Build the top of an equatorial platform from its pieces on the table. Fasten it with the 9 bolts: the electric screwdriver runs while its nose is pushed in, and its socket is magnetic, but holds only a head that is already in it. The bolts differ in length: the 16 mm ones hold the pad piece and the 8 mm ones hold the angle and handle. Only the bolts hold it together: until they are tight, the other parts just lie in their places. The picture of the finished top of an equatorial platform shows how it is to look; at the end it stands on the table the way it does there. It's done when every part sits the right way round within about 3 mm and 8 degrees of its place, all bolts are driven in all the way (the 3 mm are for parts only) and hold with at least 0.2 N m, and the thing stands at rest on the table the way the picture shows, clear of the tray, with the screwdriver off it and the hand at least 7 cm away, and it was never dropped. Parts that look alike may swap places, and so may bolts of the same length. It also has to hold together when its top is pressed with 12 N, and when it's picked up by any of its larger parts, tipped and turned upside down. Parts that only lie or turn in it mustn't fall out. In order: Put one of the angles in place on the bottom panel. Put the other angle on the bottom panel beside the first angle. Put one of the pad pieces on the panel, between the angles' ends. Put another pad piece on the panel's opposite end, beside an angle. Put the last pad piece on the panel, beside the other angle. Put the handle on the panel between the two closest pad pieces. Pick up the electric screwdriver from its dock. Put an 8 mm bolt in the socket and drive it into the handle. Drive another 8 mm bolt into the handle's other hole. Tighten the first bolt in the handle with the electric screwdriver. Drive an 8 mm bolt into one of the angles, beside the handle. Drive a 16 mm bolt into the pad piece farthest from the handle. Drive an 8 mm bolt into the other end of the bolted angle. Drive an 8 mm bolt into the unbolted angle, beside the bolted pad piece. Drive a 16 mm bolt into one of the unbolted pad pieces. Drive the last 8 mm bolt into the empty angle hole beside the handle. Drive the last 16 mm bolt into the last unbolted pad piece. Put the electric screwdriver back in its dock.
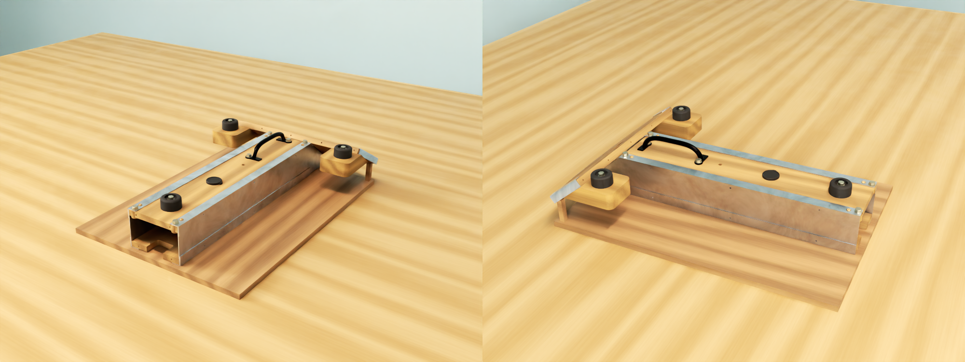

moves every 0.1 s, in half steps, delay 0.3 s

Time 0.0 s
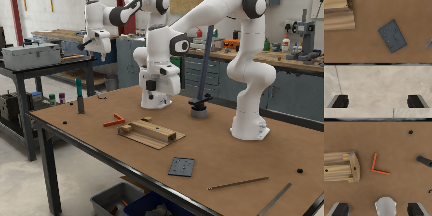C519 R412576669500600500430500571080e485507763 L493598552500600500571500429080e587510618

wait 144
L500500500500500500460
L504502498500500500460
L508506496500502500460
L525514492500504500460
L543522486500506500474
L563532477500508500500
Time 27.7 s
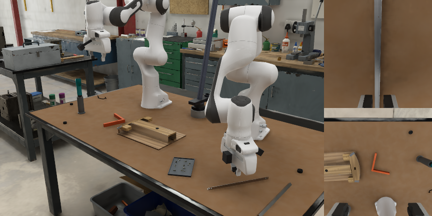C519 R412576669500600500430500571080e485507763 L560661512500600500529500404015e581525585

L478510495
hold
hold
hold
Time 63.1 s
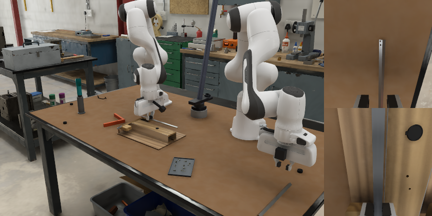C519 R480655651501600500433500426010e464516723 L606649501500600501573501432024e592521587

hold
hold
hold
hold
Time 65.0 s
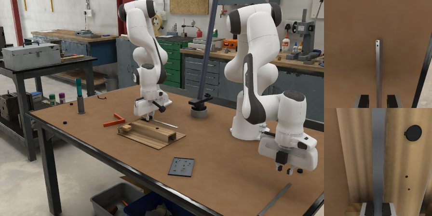C519 R479655650501600500433500426010e463517722 L606651501500600500573500431024e592522586

R495510496
R498506499
hold
hold
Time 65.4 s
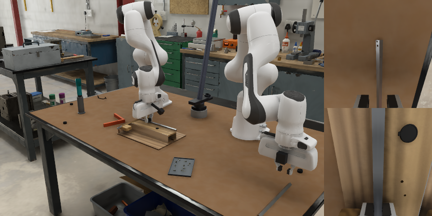C519 R478658649503600500433501426010e461519719 L606651501500600500573500431024e592522586

R501498498500500500497
R500500500500500500497
R498500499499500502497
R500500500
R500500500500500500500
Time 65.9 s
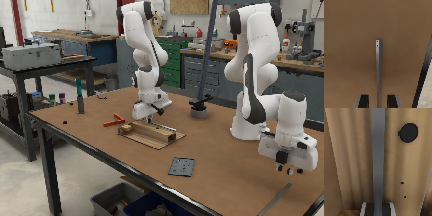C519 R478658648502600499433501426010e460519719 L606651501500600500573500431024e592522586

R500500500
hold
R500500500500500500497
R500500500
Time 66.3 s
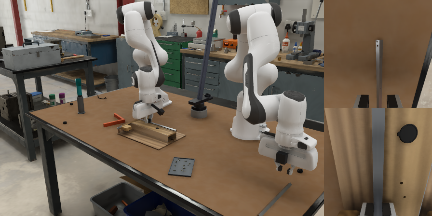C519 R478658648502600499433501426010e461519719 L606651501500600500573500431024e592522586

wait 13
R497500500
R496502499
hold
hold
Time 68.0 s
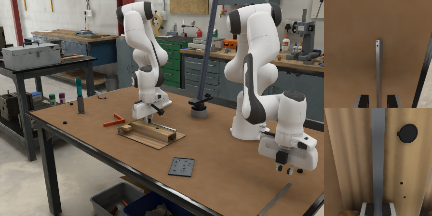C519 R478658648502600499433501426010e461519719 L606651501500600500573500431024e592522586

hold
hold
hold
R500500500500500500497
R500500500500500500497
R500500500500500500497
R500500500500500500497
R500500500500500500497
R500500500500500500497
R500500500500500500497
R500500500500500500497
R500500500500500500497
R500500500500500500497
R500500500500500500497
R500500500500500500497
R500500500500500500497
R500500500500500500497
hold
hold
hold
R500500500500500500497
R500500500500500500497
hold
R501500498
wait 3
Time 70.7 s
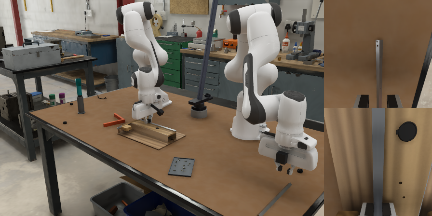C519 R477659648502600499433501426010e460520718 L606651501500600500573500431024e592522586

R500500500500500500497
R500500500500500500497
R500500500500500500497
R500500500500500500497
R500500500500500500497
R500500500500500500497
R500500500500500500497
R500500500500500500497
R500500500500500500497
hold
R500500500500500500497
R500500500500500500497
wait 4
R500500500500500500497
R500500500500500500497
hold
R500500500500500500515
R500500500500500500507
hold
hold
hold
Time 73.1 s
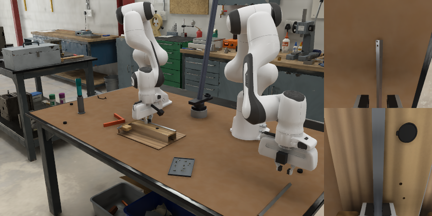C519 R477659648502600500433501426010e460520718 L606651501500600500573500431024e592522586

R500498500
R500494500
R501482498
R501472498
R500472500
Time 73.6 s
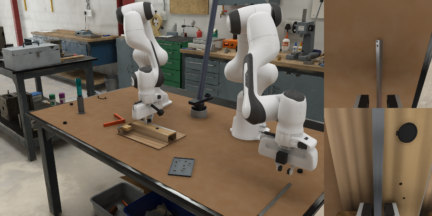C519 R477659648502600500433501426017e460519719 L606651501500600500573500431024e592522586

R499478502
R500488500
hold
hold
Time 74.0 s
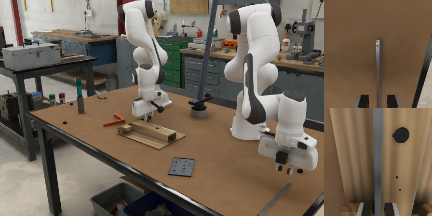C519 R478654648502600499433501425017e463516723 L606651501500600500573500431024e592522586

hold
hold
hold
hold
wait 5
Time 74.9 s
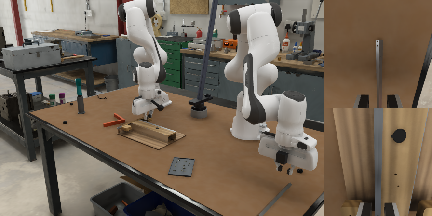C519 R478652648502600500433501426017e463516723 L606651501500600500573500431024e592522586

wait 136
L502502501501500498483
L505504507504500495500
L513510516510500491500
L528516529520500483500
L542526540527500473500
L550534549535500467500
L550540552537500465500
